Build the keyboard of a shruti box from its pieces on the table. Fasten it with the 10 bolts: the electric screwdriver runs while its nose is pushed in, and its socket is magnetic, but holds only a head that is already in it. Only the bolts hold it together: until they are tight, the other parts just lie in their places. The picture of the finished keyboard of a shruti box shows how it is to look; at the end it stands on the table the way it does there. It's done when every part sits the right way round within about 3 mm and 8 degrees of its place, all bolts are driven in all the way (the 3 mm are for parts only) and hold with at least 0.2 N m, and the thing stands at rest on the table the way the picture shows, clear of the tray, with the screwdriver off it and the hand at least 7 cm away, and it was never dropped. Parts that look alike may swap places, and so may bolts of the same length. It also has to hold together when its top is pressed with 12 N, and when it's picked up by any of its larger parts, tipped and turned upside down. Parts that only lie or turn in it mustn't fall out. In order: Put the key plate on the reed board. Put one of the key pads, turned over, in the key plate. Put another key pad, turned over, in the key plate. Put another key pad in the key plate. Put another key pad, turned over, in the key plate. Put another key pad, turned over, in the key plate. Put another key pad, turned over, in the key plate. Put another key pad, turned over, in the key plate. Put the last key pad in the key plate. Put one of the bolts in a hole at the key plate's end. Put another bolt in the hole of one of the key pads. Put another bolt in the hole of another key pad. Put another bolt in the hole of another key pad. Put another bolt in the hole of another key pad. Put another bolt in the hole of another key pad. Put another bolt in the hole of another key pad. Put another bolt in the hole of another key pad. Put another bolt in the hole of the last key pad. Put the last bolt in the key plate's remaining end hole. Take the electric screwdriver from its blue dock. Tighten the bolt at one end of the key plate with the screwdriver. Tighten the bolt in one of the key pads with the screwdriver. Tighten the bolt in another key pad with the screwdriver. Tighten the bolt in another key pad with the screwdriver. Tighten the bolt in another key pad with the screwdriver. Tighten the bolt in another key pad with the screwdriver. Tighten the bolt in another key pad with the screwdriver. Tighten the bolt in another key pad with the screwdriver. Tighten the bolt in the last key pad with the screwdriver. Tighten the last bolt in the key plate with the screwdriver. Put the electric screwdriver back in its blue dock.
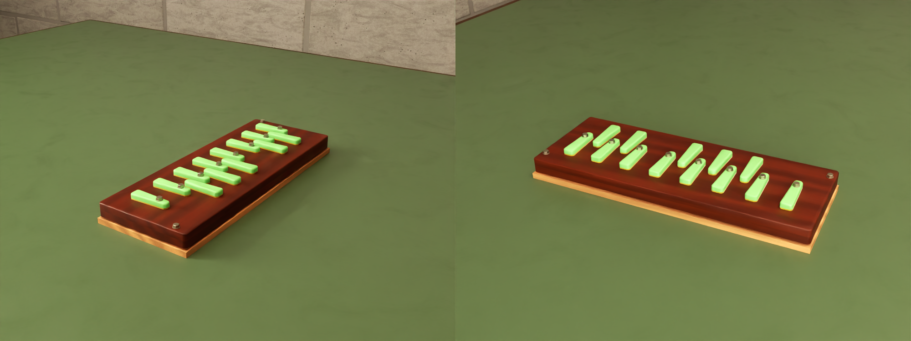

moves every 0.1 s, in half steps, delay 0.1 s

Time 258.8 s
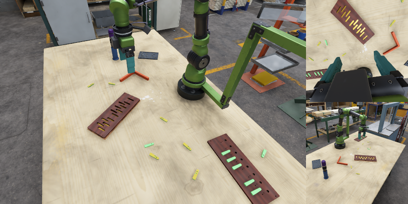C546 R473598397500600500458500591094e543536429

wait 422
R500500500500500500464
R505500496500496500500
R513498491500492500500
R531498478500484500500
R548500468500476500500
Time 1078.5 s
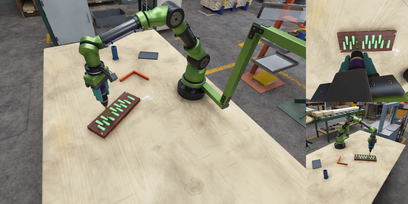C546 R446625377499600500538500592037e516552409

hold
hold
hold
hold
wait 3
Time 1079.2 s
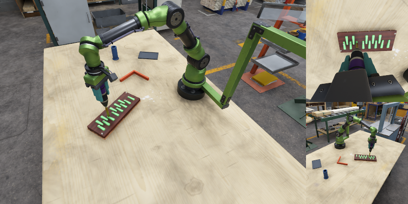C546 R446625377499600500538500592037e516552409

R500504500
hold
R500506500
hold
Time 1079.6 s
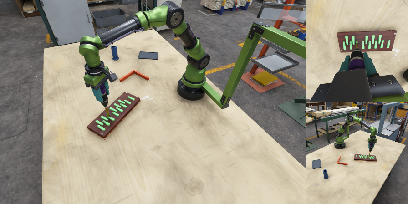C546 R446625377499600500538500592037e516552409

R500506500
hold
hold
hold
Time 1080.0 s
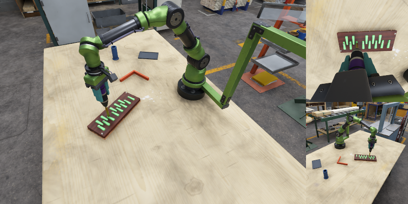C546 R446625377499600500538500592037e516552409

R500506500
hold
hold
hold
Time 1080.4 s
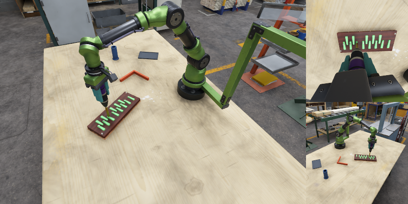C546 R446625377499600500538500592037e515552409

hold
R500506500
hold
hold
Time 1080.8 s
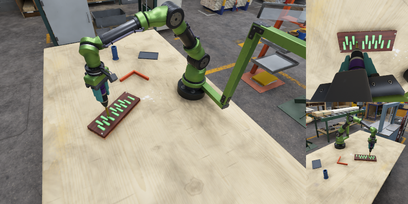C546 R446625377499600500538500592037e515552409

R500506500
hold
hold
hold
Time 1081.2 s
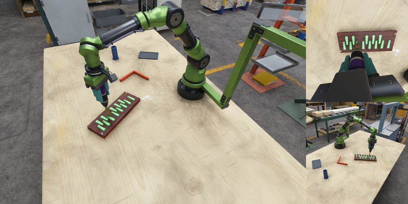C546 R446625377499600500538500592037e515552409

R500506500
hold
hold
R500506500
